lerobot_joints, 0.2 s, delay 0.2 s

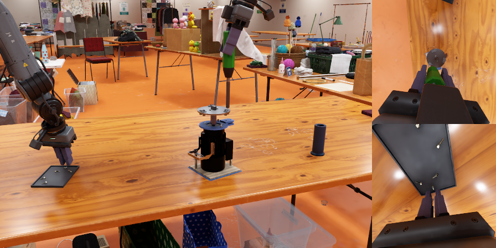R joints 7 51 -90 76 -20 -10 -38, 38 -318 790, -22 23 -95, -71 -70 -1, 11. L joints 73 39 -98 113 -64 -4 41, 350 85 1142, -16 -30 -94, -88 48 0, 37. Torso joints 719. Base. Camera 1160 -602 1236, -79 53 -29, 56 83 -1
{"right_j1.pos": 7.0, "right_j2.pos": 50.7, "right_j3.pos": -89.7, "right_j4.pos": 75.6, "right_j5.pos": -20.4, "right_j6.pos": -9.8, "right_j7.pos": -37.8, "right_grip.pos": 11, "left_j1.pos": 73.5, "left_j2.pos": 38.7, "left_j3.pos": -98.1, "left_j4.pos": 112.9, "left_j5.pos": -64.1, "left_j6.pos": -4.3, "left_j7.pos": 41.3, "left_grip.pos": 39, "t1.pos": 719.0, "forward.pos": 0.0, "left.pos": 0.0, "turn_left.pos": 0.0}

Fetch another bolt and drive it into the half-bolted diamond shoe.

{"right_j1.pos": 7.0, "right_j2.pos": 50.7, "right_j3.pos": -89.7, "right_j4.pos": 75.5, "right_j5.pos": -20.4, "right_j6.pos": -9.8, "right_j7.pos": -37.8, "right_grip.pos": 11, "left_j1.pos": 73.2, "left_j2.pos": 38.6, "left_j3.pos": -98.1, "left_j4.pos": 112.6, "left_j5.pos": -63.9, "left_j6.pos": -4.5, "left_j7.pos": 41.1, "left_grip.pos": 0, "t1.pos": 719.1, "forward.pos": 0.1, "left.pos": -0.2, "turn_left.pos": 0.0}
